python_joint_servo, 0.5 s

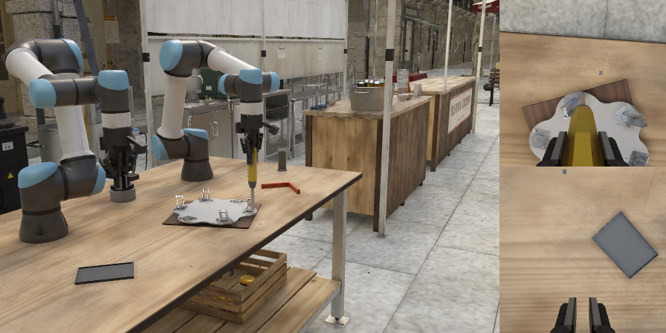R joints -23 -19 122 104 90 -23, 429 -430 232, 0 0 -100, 0 -100 0, 12. L joints 24 20 85 106 90 28, 578 43 219, 1 -1 -100, 7 -100 1, 29. Camera 1423 -1412 576, -49 84 -23, 86 50 -2
right.servo_j([-0.396, -0.324, 2.136, 1.812, 1.573, -0.393])
right.gripper.move(0.012)
left.servo_j([0.417, 0.352, 1.487, 1.849, 1.566, 0.483])
left.gripper.move(0.029)

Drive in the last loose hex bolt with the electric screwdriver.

left.servo_j([0.417, 0.361, 1.506, 1.877, 1.566, 0.483])
left.gripper.move(0.015)
